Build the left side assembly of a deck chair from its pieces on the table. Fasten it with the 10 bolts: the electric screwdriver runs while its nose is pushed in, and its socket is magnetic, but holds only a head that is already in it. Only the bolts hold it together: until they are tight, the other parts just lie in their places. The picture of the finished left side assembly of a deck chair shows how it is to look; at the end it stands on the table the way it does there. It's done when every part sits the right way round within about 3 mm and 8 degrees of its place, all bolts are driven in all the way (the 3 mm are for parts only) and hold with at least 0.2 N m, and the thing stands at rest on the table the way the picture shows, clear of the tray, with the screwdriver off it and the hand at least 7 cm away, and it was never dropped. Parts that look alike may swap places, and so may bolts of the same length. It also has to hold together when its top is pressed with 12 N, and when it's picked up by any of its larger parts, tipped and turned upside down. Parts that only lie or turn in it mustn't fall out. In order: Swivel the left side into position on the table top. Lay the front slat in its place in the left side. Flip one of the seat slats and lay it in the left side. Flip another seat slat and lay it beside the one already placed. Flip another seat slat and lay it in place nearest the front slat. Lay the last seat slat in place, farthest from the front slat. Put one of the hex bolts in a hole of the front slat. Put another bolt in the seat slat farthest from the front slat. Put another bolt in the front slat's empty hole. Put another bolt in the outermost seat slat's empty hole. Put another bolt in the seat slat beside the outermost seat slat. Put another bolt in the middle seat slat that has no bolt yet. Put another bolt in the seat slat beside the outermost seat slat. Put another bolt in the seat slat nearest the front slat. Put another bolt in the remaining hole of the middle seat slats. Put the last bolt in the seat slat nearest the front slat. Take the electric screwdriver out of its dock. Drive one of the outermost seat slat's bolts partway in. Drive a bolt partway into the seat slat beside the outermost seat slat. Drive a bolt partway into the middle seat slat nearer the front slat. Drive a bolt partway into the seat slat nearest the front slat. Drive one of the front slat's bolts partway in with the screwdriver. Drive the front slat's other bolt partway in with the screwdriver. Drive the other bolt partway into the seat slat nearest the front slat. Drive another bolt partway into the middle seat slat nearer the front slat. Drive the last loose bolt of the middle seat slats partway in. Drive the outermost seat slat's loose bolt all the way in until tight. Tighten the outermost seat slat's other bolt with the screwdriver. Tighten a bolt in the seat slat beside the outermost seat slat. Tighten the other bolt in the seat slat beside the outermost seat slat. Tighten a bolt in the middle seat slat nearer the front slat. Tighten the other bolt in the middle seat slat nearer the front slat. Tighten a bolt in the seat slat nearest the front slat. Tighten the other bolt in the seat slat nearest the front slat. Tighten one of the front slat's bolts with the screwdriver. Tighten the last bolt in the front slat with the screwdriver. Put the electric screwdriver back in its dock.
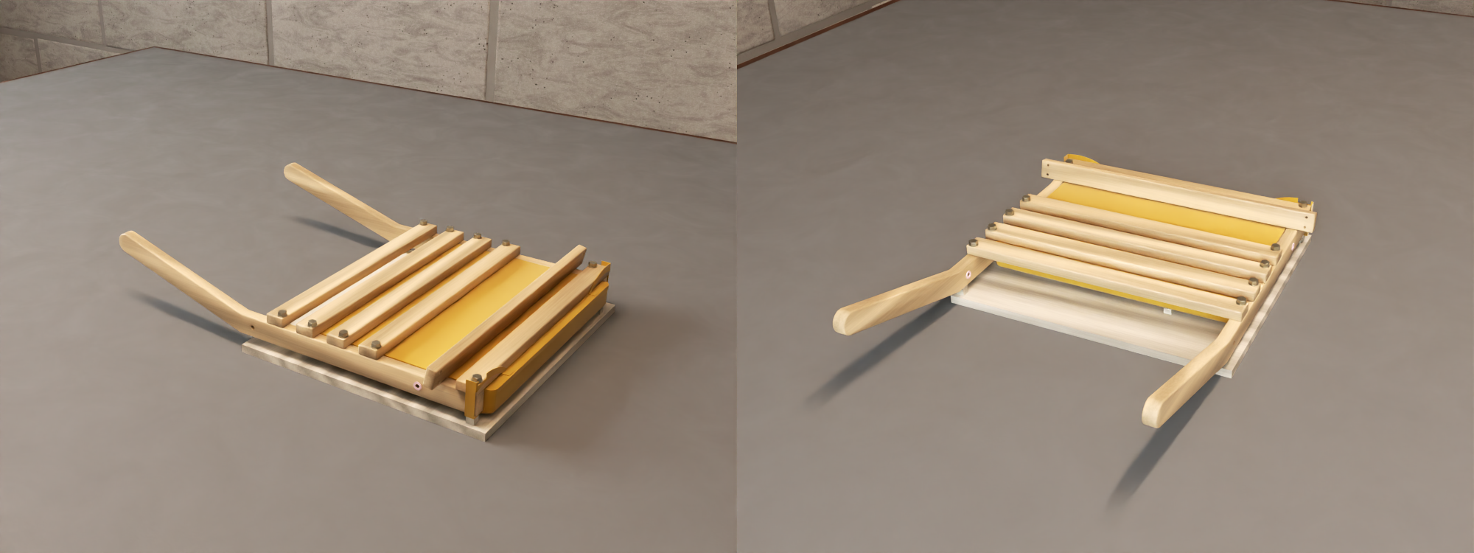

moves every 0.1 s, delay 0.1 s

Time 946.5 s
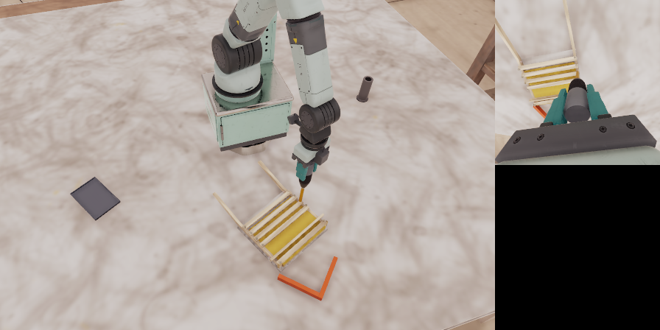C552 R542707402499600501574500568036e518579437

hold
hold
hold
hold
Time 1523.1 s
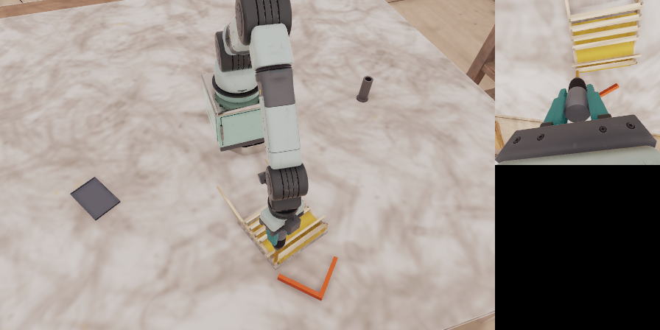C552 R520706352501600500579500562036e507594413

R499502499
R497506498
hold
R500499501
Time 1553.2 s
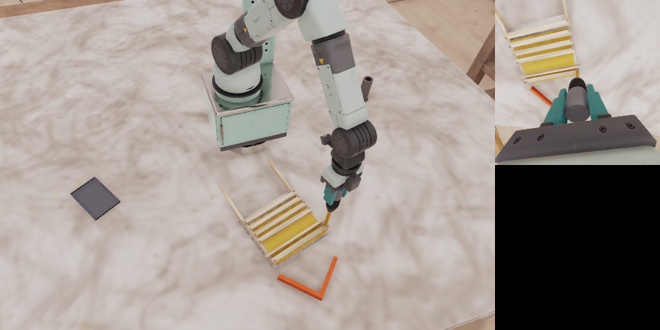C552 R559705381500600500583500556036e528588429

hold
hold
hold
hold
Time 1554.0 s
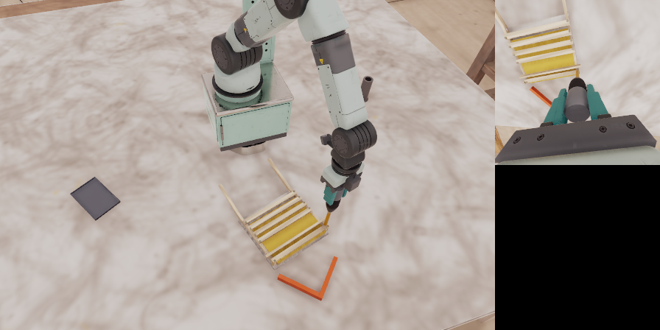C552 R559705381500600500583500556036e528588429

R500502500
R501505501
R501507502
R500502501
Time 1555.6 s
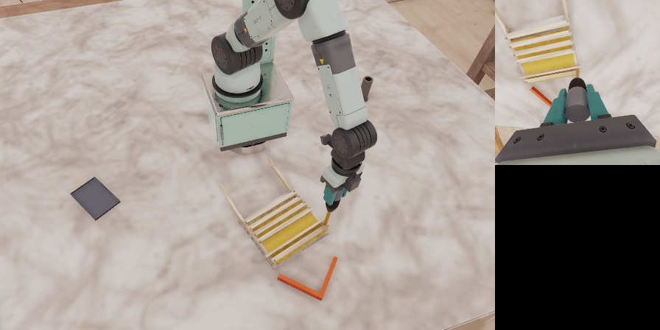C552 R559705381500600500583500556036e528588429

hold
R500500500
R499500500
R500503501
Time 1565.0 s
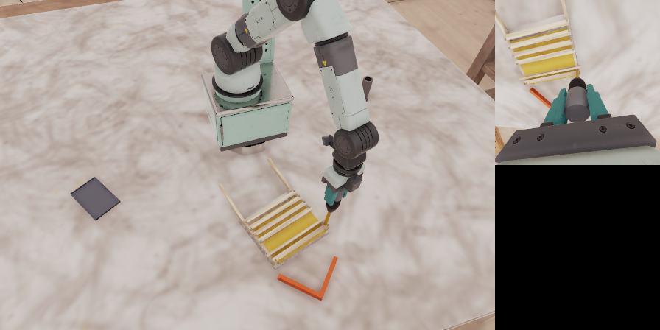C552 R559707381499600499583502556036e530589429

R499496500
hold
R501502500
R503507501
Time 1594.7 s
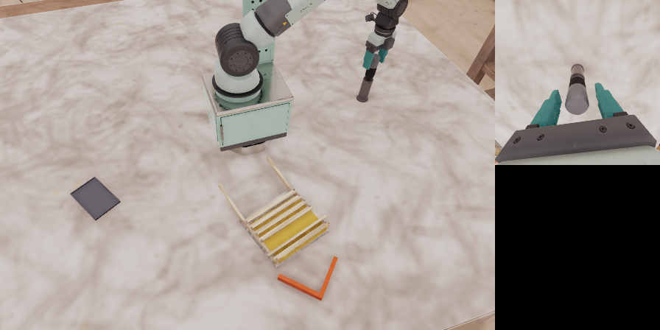C552 R618706534500600500583500556065e562600496

R500467498
R500471499
R500483499
hold
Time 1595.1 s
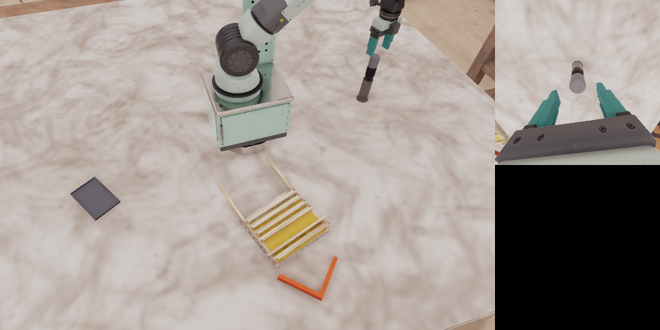C552 R618694534500600500583500556069e558596494

hold
hold
hold
hold
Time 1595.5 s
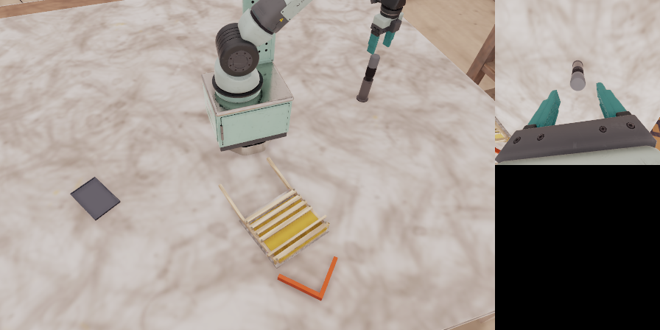C552 R618693534500600500583500556069e558595494

hold
hold
hold
hold
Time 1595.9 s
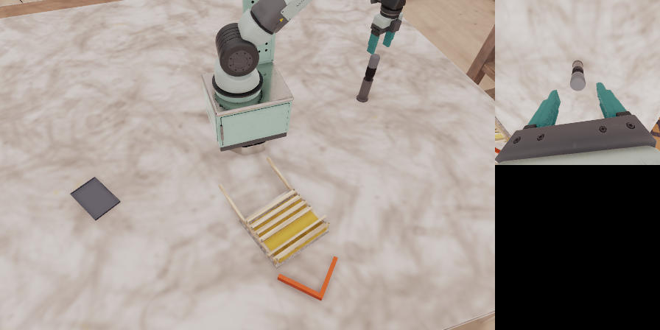C552 R618693534500600500583500556069e558595494

done
